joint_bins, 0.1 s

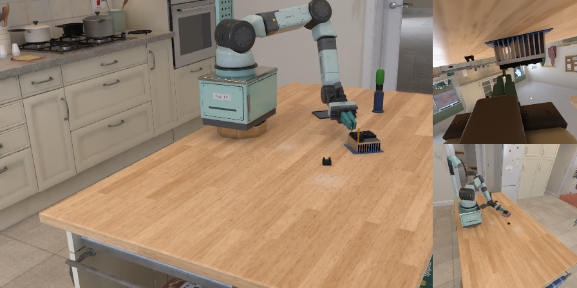R joints -62 78 -28 113 -76 47 2, 433 19 80, 60 -76 -25, 79 62 0, 6. Camera 955 -1665 642, -51 79 -34, 85 53 -4

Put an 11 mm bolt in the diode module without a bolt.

128 130 128 127 128 128 129 0
